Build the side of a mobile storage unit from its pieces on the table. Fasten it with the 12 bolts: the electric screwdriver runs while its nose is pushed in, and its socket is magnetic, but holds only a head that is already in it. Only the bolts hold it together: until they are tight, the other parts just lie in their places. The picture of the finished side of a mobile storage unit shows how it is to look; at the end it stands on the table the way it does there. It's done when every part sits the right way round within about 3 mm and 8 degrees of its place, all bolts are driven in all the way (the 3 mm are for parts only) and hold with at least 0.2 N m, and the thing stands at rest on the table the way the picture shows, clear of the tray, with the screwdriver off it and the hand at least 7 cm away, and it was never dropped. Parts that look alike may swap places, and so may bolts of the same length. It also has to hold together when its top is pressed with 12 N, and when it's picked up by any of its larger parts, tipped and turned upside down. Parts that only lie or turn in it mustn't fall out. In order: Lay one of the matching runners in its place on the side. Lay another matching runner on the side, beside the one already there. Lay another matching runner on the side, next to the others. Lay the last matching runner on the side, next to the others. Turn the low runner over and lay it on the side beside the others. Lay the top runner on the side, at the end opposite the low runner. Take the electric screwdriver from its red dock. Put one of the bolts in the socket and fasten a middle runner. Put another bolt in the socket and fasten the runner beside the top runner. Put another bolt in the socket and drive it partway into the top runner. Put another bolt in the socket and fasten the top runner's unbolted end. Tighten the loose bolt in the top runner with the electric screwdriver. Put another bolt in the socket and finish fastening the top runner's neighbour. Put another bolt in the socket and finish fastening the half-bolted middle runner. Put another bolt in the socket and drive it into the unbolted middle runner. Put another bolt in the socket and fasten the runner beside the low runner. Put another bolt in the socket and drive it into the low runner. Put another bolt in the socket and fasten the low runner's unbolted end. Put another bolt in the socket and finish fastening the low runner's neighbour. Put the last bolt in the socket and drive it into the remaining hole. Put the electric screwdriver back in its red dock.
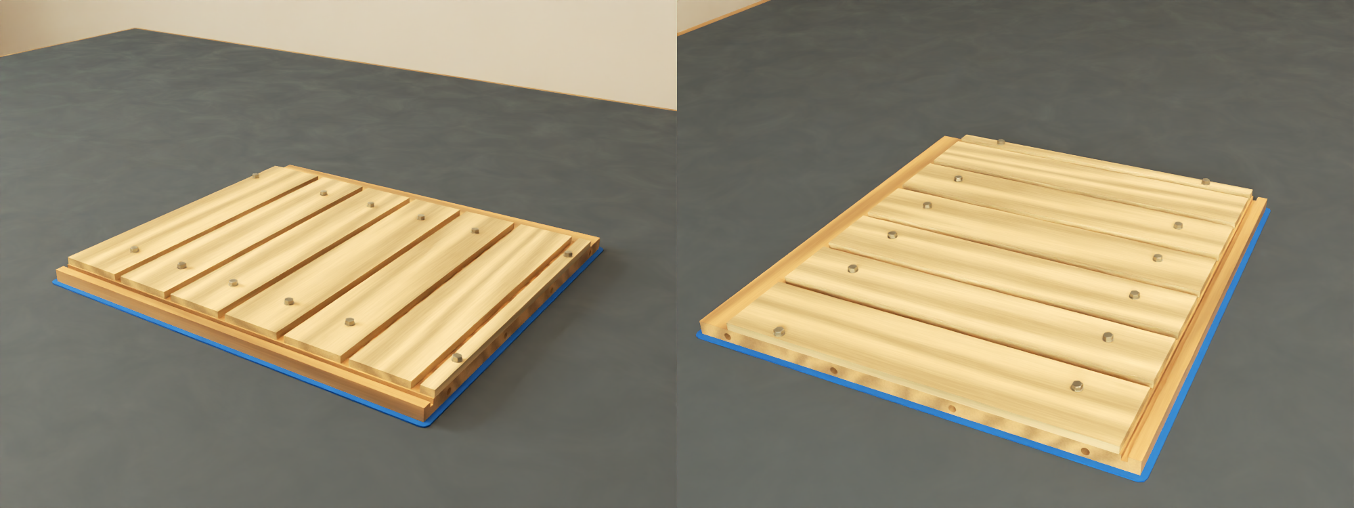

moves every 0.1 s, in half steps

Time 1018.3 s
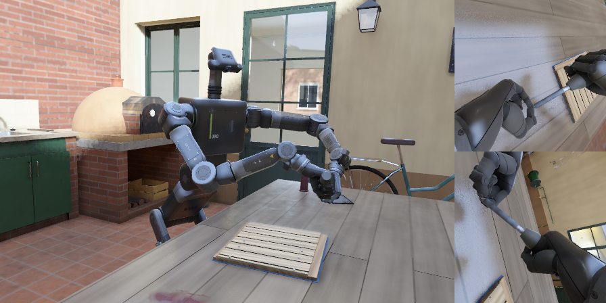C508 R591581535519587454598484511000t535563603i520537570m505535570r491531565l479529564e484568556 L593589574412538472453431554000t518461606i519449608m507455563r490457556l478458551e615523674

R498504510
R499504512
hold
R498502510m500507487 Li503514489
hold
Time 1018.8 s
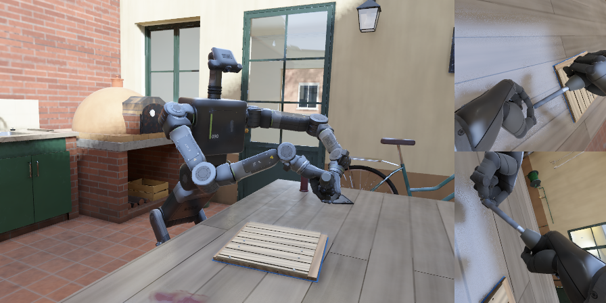C508 R591583536520587455598483510000t535563603i520537570m505535570r491531565l479529564e484569557 L593590575412538472453430554000t518461606i519449608m507455563r490457556l478458551e615524674

R498502510m501507487
hold
R500500509
R498500510
R498500510
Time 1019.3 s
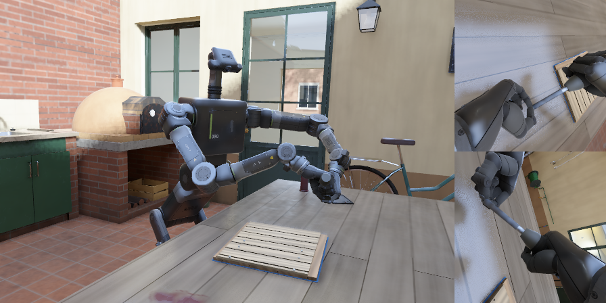C508 R591583536520587455598483510000t535563603i520537570m505535570r491531565l479529564e484569557 L593590575412538472453430554000t518461607i519449608m507455563r490457556l478458551e615524674

R498500510
R499502512
hold
R498502510
Rr499512488
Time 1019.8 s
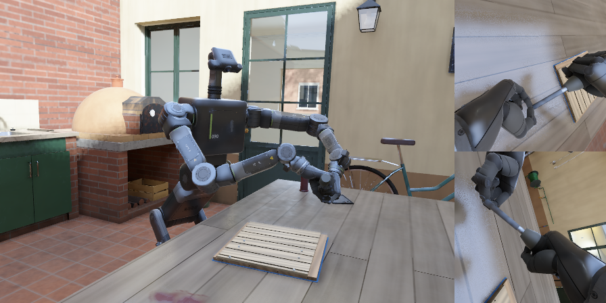C508 R591584537520587455598483510000t535563603i520537570m505535570r491531565l479529564e484569558 L593590575412538472453430554000t518461607i519449608m507455563r490457556l478458551e615524674

R497496504i502509484
R496492497
R496488495
R496488497
R497488499l500512485
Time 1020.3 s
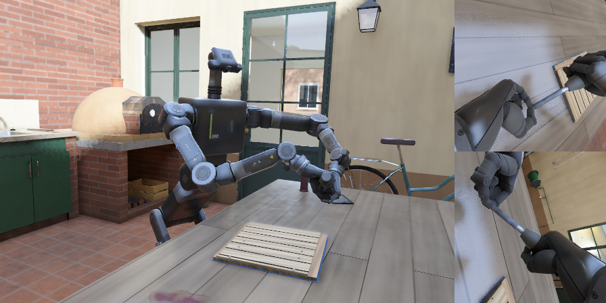C508 R591582536520587455598483511000t535563603i520537570m506535570r491531565l479529564e484568557 L593589574412538472453430554000t518461607i519449608m507455563r490457556l478458551e615524674

Rl499512485
hold
Rr499512487
hold
hold
Lt503489495
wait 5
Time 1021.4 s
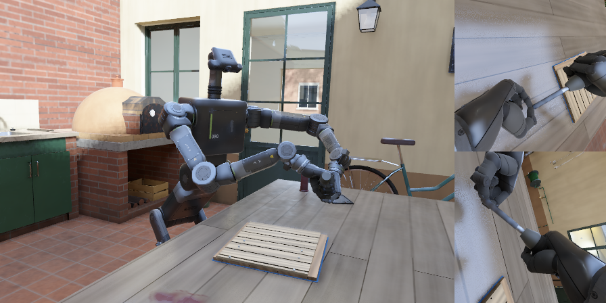C508 R591582536519587454598484511000t535563603i520537570m506535570r491531565l479529564e484568557 L593589574412538472453431554000t518461607i519449608m507455563r490457556l478458551e615524674

Lt503489494
hold
hold
hold
hold
Rl498511485
hold
hold
Rr498513488
hold
Rl499512485
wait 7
Ri501509485r499512488
hold
hold
hold
L497498499t502494497i502508494
R496494500 Lt500499500i500501500
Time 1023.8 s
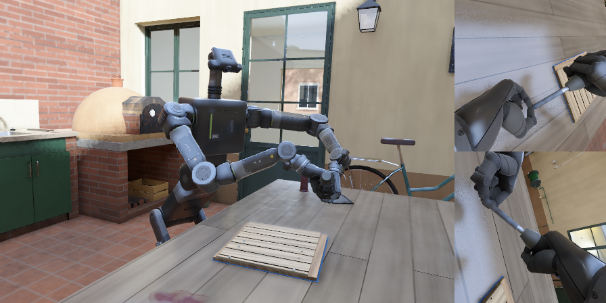C508 R591582536519587454598484511000t535563603i520537570m506535570r491531565l479529564e484568557 L593589574412538472453431554000t518461607i519449608m507455563r490457556l478458551e615524674

R496492497 Lt500501500i500499500
R497490493 Lt500502500i500498500
R494486487 Lt500503500i500497500
R492484484 Lt500503500i500497500
R488480475498502501500 L501502511499502498500t500504500i500495500m500500501r500500501l500500501
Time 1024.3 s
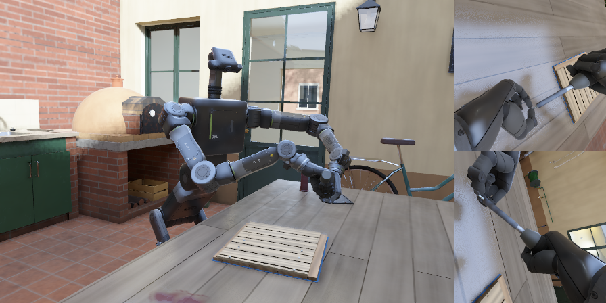C508 R590580533520587454598484511000t535563603i520537570m506535570r491531565l479529564e484567555 L593589574412538472453431554000t518464607i519446609m507455563r490457556l478458551e615524674

R480472459488502503500i501509484 L511512528496508495500t500508500i499490500m500501506r500501504l500501504
R472468442476504505500m500507487 L526516545490520489500t499512500i498485499r500503505l500501503
R462470432462506509500 L543510552483534479500t498516500i497483499m500500506r500502506l501502505
R455476426452506512500 L554504556480542472500t497514505i497483502m499500506r500500504l500500503
R451476422449506514500 L556504560476546469500t498511504r500500504l500500503e498506519
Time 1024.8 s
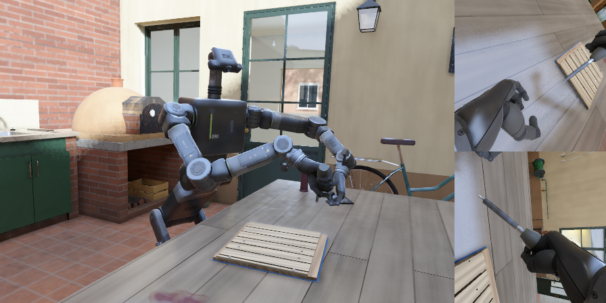C508 R583573517512573433599493510000t535563603i520537570m505535570r491531565l479529564e479564549 L602593585413548487458443571026t516482608i516425608m507456570r490460562l478460556e614527680

R452478423451508513500 L556506560476548469500t499505501m500500504r500500502l500500502
R452478423451508513500i502509484 L557506557476548469500r500500502
R452478423451508513500 L558508556479548470500m500500501r500500502l501501502
R452478423451506513500 L557508557479548470500
R453480425451506513500 L553508559476548469500
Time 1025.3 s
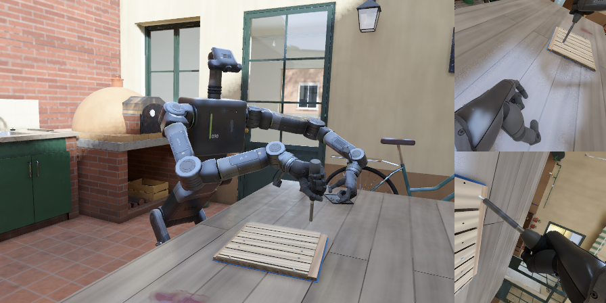C508 R571568497501540408600507504000t535563603i520537570m505535570r491531565l479529564e470562543 L616596600426567507479467592033t515486609i515420610m506456574r490460566l479461559e613529683

R457484430452508512500e470492484 L554508561476548469500
R467494445462506509500 L556508564476548469500
R480508468480502505500 L554506565476548469500e500498504
R489516487l499512484 L554504565476548469500
R495508498 L551500560478548468500
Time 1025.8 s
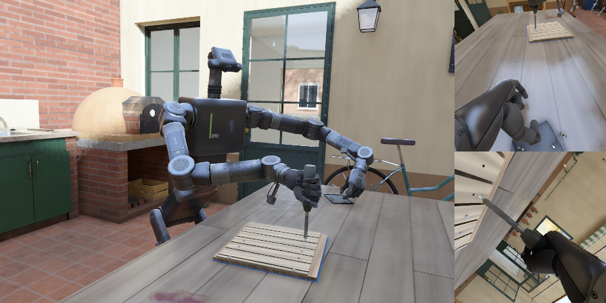C508 R563566483495509401599515496000t535563603i520537570m505535570r491531565l479529564e465561541 L634599618456588517519491598033t515486609i515420610m506456574r490460566l479461560e613529686

L549504561478548468500
L549506561478548468500
L538506551481540476500
Rr499512487 L518504527
L503498507498506496500
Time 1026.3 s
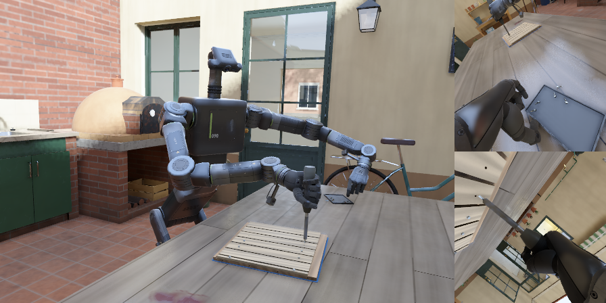C508 R563567483495509401599515497000t535563603i520537570m505535570r491531565l479529563e465561541 L646601631482598512550499587033t515486609i515420610m506456574r490460566l479461560e612530689

hold
Rl499512485
hold
hold
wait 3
Ri501509485r498513488
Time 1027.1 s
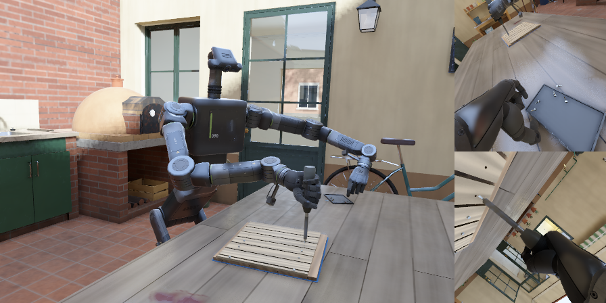C508 R563567483495509401599515497000t535563603i520537570m505535570r491531565l479529564e465561541 L646601631482598512550498586033t515486609i515420610m506456574r490460566l479461560e612530688

hold
hold
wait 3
R496496500
R494498496
R492502493
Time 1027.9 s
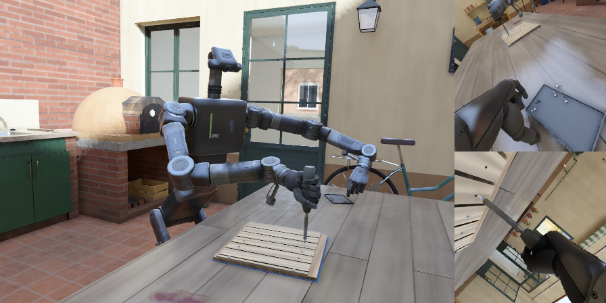C508 R563567483495509401599515497000t535563603i520537570m505535570r491531565l479529564e464561541 L646601631482598512550498586033t515486609i515420610m506456574r490460566l479461560e612530688

R495504494
R497506499
R498506501l498512485
R496506502
R498494501
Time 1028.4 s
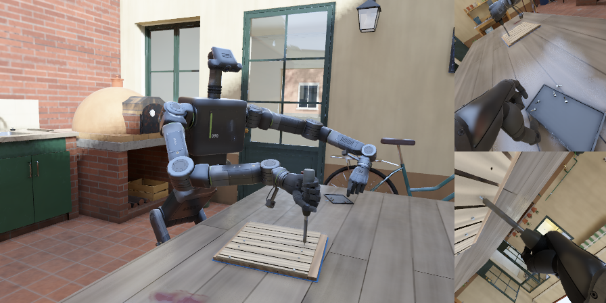C508 R562569482495509401599515497000t535563603i520537570m505535570r491531565l479529564e464562542 L646601631482598512550498586033t515486609i515420610m506456574r490460566l479461560e612530688

R498490501
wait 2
Rl499512485
hold
Rr499513488
R497498499
R496500497
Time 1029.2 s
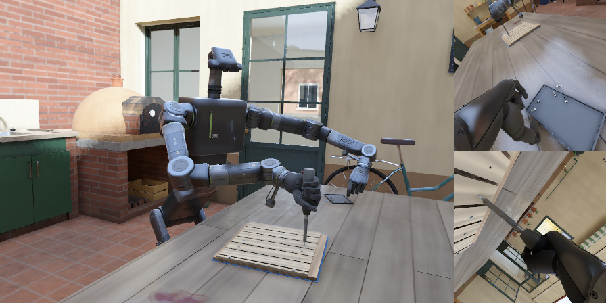C508 R563568482495509401599515497000t535563603i520537570m505535570r491531565l479529564e464562541 L646601631482598512550498586033t515486609i515420610m506456574r490460566l479461560e612530688

R498502496
R498502496
R500500500
R499500503
R495500504
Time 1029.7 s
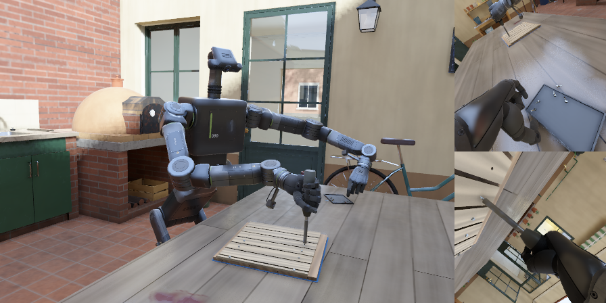C508 R563570482495510401599515497000t535563603i520537570m505535570r491531565l479529564e465562542 L646601631482598512550498586033t515486609i515420610m506456574r490460566l479461560e612530688

R493502503
R495500498
R497500495
R500500496
R500502500i502509484
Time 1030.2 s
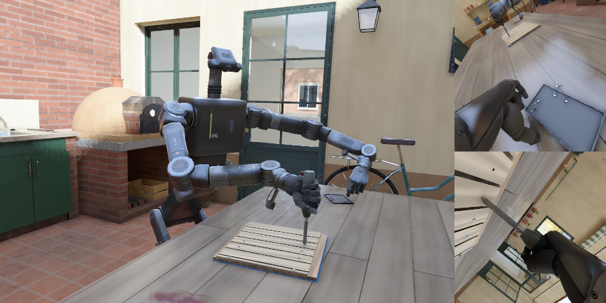C508 R563570481495510401599515497000t535563603i520537570m505535570r491531565l479529564e464562542 L646601631483598512550498586033t515486609i515420610m506456574r490460566l479461560e612530688

hold
R496500502499500498500
hold
hold
hold
hold
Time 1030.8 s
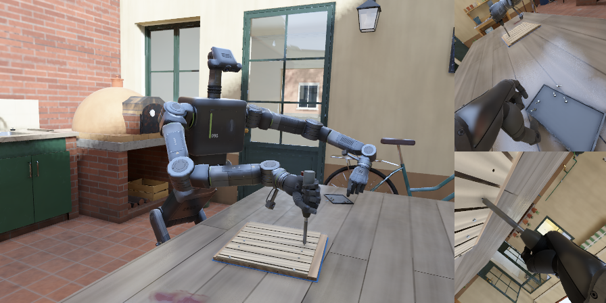C508 R563570482495511401599515497000t535563603i520537570m505535570r491531565l479529564e464562542 L646601631482598512550498586033t515486609i515420610m506456574r490460566l479461560e612530688

Re512538534
hold
R496504500
hold
R497504499
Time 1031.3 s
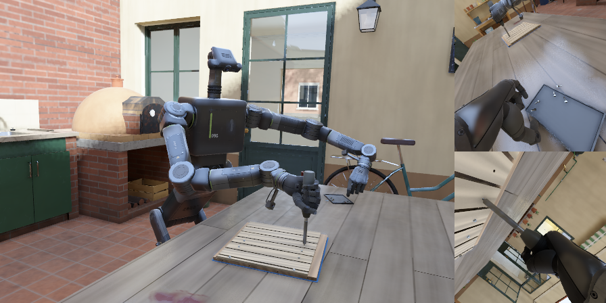C508 R563571482496510401599515497000t535563603i520537570m505535570r491531565l479529564e465567546 L646601631483598512550498586033t515486609i515420610m506456574r490460566l479461560e612530688

R497504499r498512488
R497506499
Ri501509485
hold
R497506499
hold
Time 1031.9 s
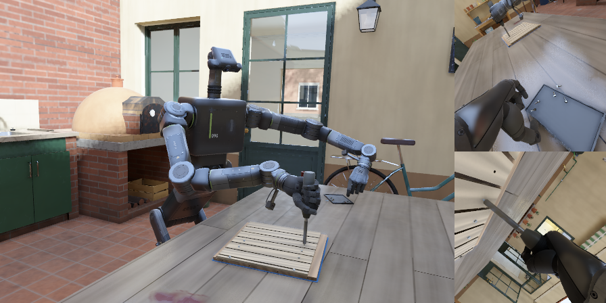C508 R563571481496511401599515497000t535563603i520537570m505535570r491531565l479529564e466567546 L646601631482598512550498586033t515486609i515420610m506456574r490460566l479461560e612530688

hold
hold
R496506500r499512488
hold
hold
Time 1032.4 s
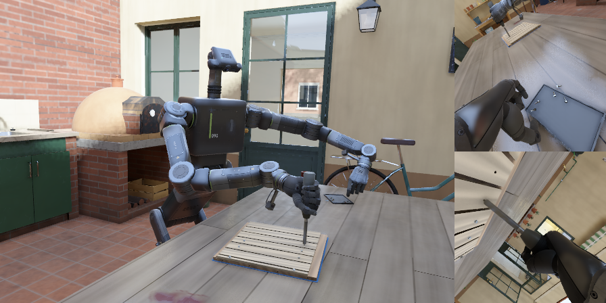C508 R563571481496511401599515497000t535563603i520537570m505535570r491531565l479529564e465567546 L646601631482598512550498586033t515486609i515420610m506456574r490460566l479461560e612530688

R497506499
hold
Ri502509485
R497506499
hold
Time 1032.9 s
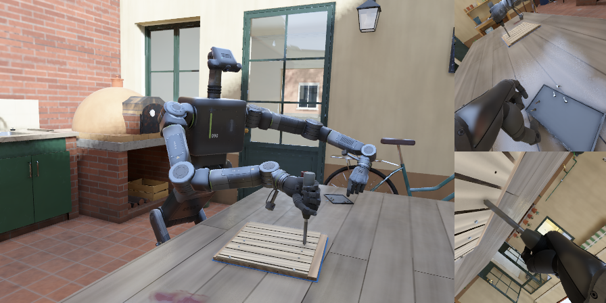C508 R563572481496511401599515497000t535563603i520537570m505535570r491531565l479529564e466567546 L646601631483598512550498586033t515486609i515420610m506456574r490460566l479461560e612530688

hold
hold
hold
R496506500
hold
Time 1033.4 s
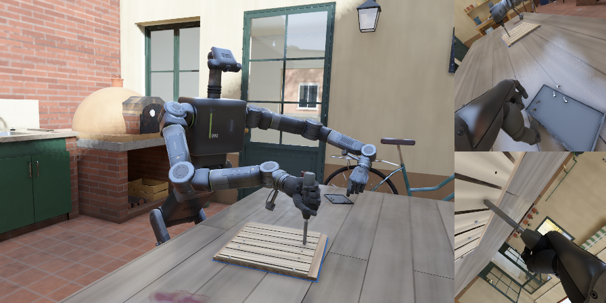C508 R563572481496511401599515497000t535563603i520537570m505535570r491531565l479529564e465567546 L646601631482598512550498586033t515486609i515420610m506456574r490460566l479461560e612530688

Rr499512488
R497506499
hold
hold
R497506499
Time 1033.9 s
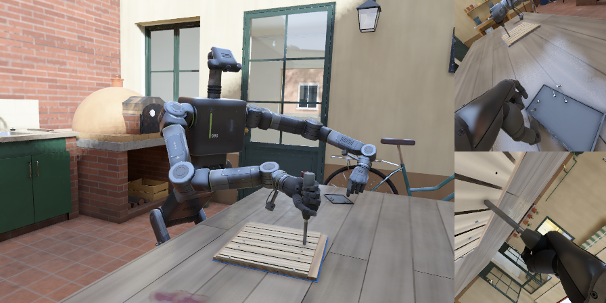C508 R563572481496511401599515497000t535563603i520537570m505535570r491531565l479529564e465567546 L646601631483598512550498586033t515486609i515420610m506456574r490460566l479461560e612530688

hold
hold
hold
hold
R496506500
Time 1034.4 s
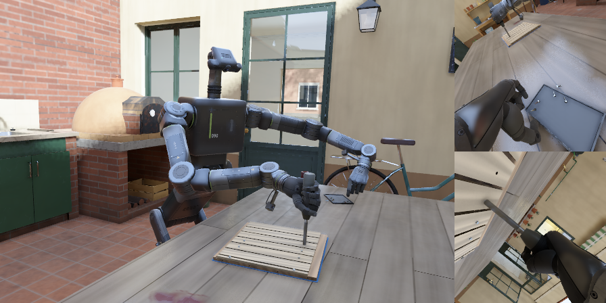C508 R563572481496511401599515497000t535563603i520537570m505535570r491531565l479529564e465567546 L646601631483598512550498586033t515486609i515420610m506456574r490460566l479461560e612530688

Rm501508488
R497506499
R497506499
hold
hold
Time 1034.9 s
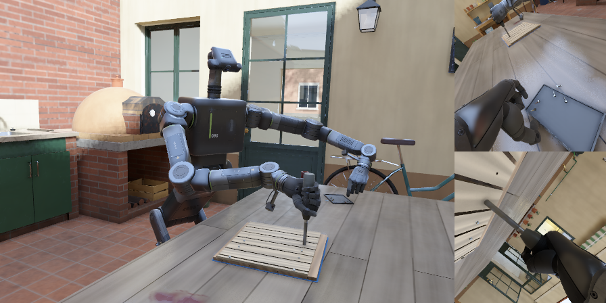C508 R563572481496511401599515497000t535563603i520537570m506535570r491531565l479529564e465568546 L646601631483598512550498586033t515486609i515420610m506456574r490460566l479461560e612530688

R497506499
Ri501509485
hold
Rm500507487
R497506499
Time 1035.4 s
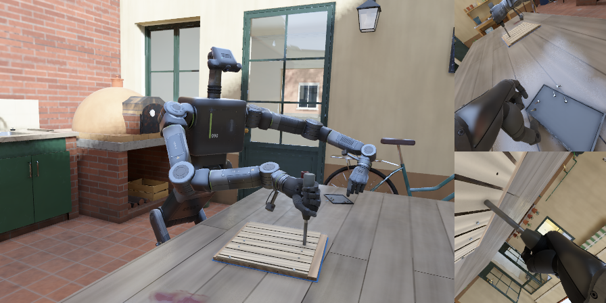C508 R563572481496511401599515497000t535563603i520537570m506535570r491531565l479529564e465568546 L646601631483598512550498586033t515486609i515420610m506456574r490460566l479461560e612530688

hold
hold
R496506500
hold
hold
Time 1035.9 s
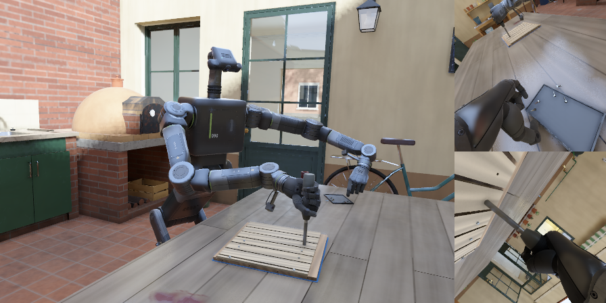C508 R563573481496511401599515497000t535563603i520537570m505535570r491531565l478530564e465568546 L646601631483598512550498586033t515486609i515420610m506456574r490460566l479461560e612530688

hold
Ri502509485
R498496501
R497486504
R498472505
R500458504
R500456504r499512487
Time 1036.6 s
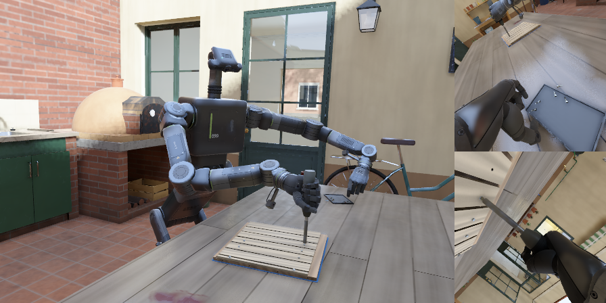C508 R563568482495510401599515497000t535563603i520537570m506535570r491531565l479530564e466567546 L646601630482598513550498586033t515486609i515420610m506456574r490460566l479461560e612530688

hold
Rl499511484
hold
R497496499
hold
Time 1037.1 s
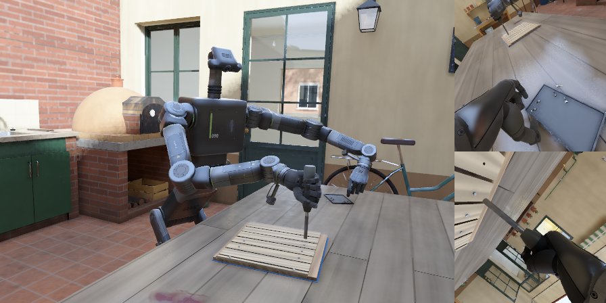C508 R563566482495509401599515497000t535563603i520537570m506535570r491531565l479529563e466566545 L646601631482598512550498586033t515486609i515420610m506456574r490460566l479461560e612530688

hold
hold
hold
hold
hold
hold
Ri501509485
Rr499512488
hold
hold
hold
hold
hold
hold
hold
hold
Rm500507487
Rr498512488
Rl499512485
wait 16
Ri502509484r499513489
hold
hold
hold
hold
Rr499512488
hold
hold
hold
hold
hold
Ri501509484
hold
hold
Rl498511485
hold
Rr498512488l499511485
hold
hold
hold
hold
hold
hold
hold
hold
hold
hold
Rr499512487
hold
hold
hold
hold
L495500503
L486510509
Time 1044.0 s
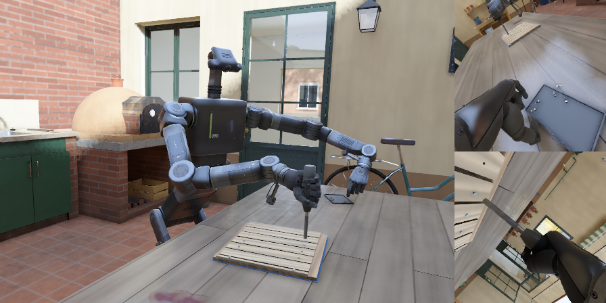C508 R563566482495509401599515497000t535563603i520537570m505535570r491531565l479529563e466566545 L646601631482598512550498586033t515486609i515420610m506456574r490460566l479461560e612530689

L481520511
L485524510
L491518504
Rr499512488 L495508503
L497500499
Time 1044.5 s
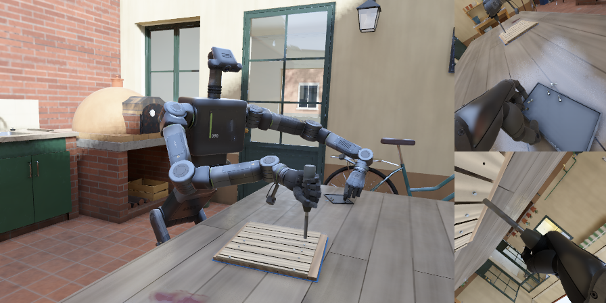C508 R563566482495509401599515497000t535563603i520537570m505535570r491531565l479529563e466566545 L643607633482598512550498586033t515486609i515420610m506456574r490460566l479461560e612532691

hold
hold
hold
Rl500512485 L496500502
L497502504
Ri502509485m500507486 L497504504
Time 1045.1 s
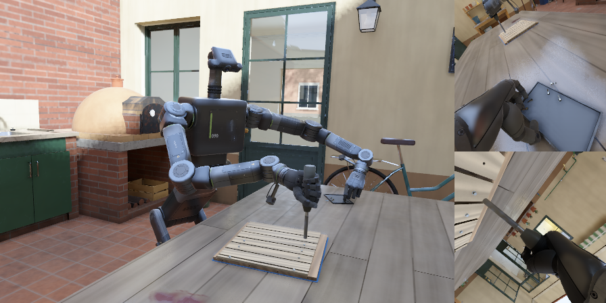C508 R563566482495509401599515497000t535563603i520537570m505535570r491531565l479530563e466566545 L643607633482598512550498586033t515486609i515420610m506456574r490460566l479461560e612532690

L496506502
L496506502
L496506502
L498506501
L498496501
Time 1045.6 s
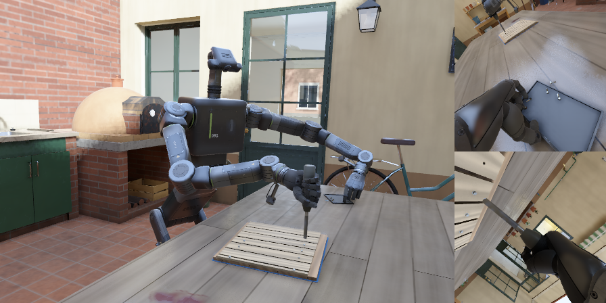C508 R563566482495509401599515497000t535563603i520537570m505535569r491531565l479530563e466566545 L643609633482598512550498586033t516486609i515420610m506456574r490460566l479461560e611533690

Rm500507487l499511485
hold
Rl498511485
Ri501509485
hold
Rr498512488
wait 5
Rl499512485
L497498504
L497500508
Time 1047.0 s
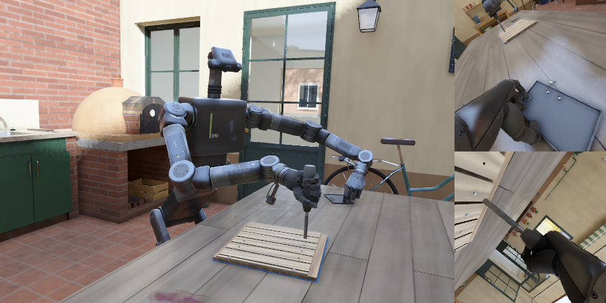C508 R563566482495509401599515497000t535563603i520537570m505535569r491531565l479529563e466566545 L643609633482598512550498586033t515486609i515420610m506456574r490460566l479461560e611533690

Rr499513489 L497500512
L497500517
L497498517
L498494514t500501501
L497484508
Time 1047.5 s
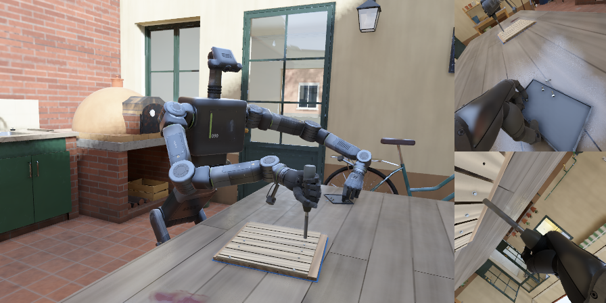C508 R563566482495509401599515497000t535563603i520537570m505535570r491531565l479530563e466566545 L643609636483598512551498586033t515486609i515420610m506456574r490460566l479461560e611532693

L496472502t499502500
L495470494500504500500t501495497i501506498
L496478487498512501500t502488497i502511498
L495488485497518504500t502488498i502511498
Rr498512488 L497492486498522505500t501491499i501509499
